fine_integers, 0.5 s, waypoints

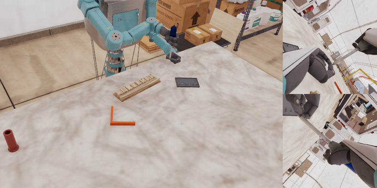R 534 85 288, 90 -43 -5, 43 90 -2, 0, tips 37 63 103, 19 34 73, 6 33 72. L 486 108 139, 27 -93 24, -96 -28 -2, 0, tips 18 -40 106, 19 -52 108, 7 -44 70. Base. Camera 1548 -922 1060, -61 47 -64, 57 82 6
53406,8494,28770,3488,15933,-3614,0,3685,6312,10276,1938,3382,7322,561,3276,7218,48639,10847,13942,11996,-9171,15563,0,1751,-3952,10645,1902,-5224,10792,651,-4350,7009,0,0,0

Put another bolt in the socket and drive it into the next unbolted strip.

53379,8494,28819,3502,15989,-3603,0,3451,6557,10196,2164,4681,5521,460,4376,5718,48582,10859,12818,11999,-9164,15563,0,1767,-4041,10607,1895,-5073,10705,641,-4373,6961,0,0,0
